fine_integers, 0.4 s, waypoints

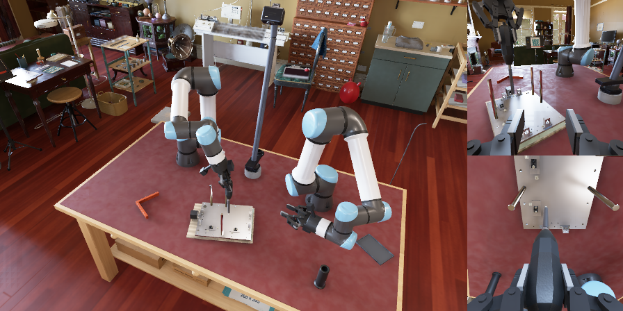R 442 49 298, -11 32 -94, -94 -34 -1, 32. L 392 321 206, -22 -97 -7, -97 22 -1, 46. Camera 1371 488 1252, -72 -33 -61, -42 91 2
44232,4879,29834,-23796,16739,4101,3193,39196,32064,20557,10811,-13734,10215,4635

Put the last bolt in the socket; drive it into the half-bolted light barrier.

48214,-1654,26539,-23778,16693,4115,2227,38974,35318,23586,12779,-12185,12401,6051
